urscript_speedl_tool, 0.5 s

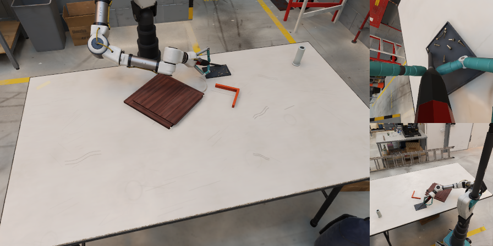R 158 978 1292, 74 51 43, -45 86 -24, 18, tips 0 -14 166, 14 8 166, -14 8 166. Base. Camera 1783, 1 76 66, 100 -1 0

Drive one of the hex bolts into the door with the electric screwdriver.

speedl(in_tool([-0.002, -0.005, 0.023, 0.00, 0.00, 0.00]), a=5)
rq_move(250)
set_thumb([0.000, 0.000, -0.002])
set_index([0.000, 0.000, 0.000])
set_middle([0.000, 0.000, 0.000])
set_base([0.000, 0.000, 0.000])
